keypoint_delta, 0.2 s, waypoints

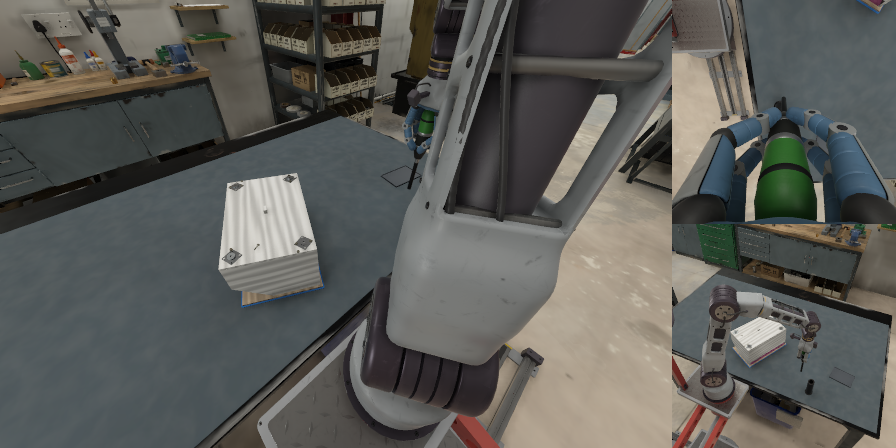R 214 275 544, 0 100 0, -64 -1 77, 4, tips 18 -10 145, 18 10 145, -18 12 145, -18 -11 145. Base. Camera 566, 0 72 70, 100 0 0

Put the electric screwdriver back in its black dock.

R543509522497500504506500499t497525485i506464475m506462474r506538473 B500499500
